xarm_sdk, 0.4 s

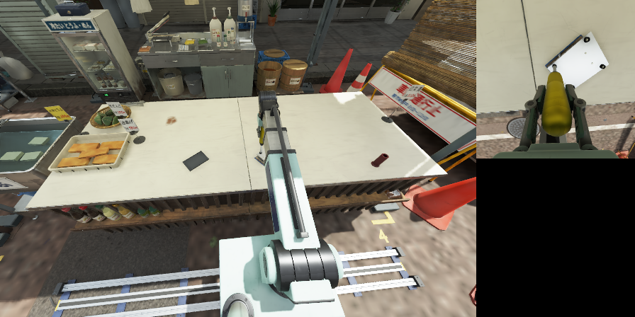R 675 -41 219, 4 -6 -100, -1 -100 6, 35. Base. Head -5 52. Camera 29 163 852, 61 -6 -79, -9 -100 0
arm.set_servo_cartesian([675.5, -41.4, 219.4, 176.7, -2.0, -0.3])
arm.set_gripper_position(310)
base.move(0.0, 0.0, 0.0)
head.move(-5.4, 52.5)

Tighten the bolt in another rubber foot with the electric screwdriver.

arm.set_servo_cartesian([676.5, -41.5, 215.4, 176.7, -1.9, -0.3])
arm.set_gripper_position(0)
base.move(0.0, 0.2, 0.0)
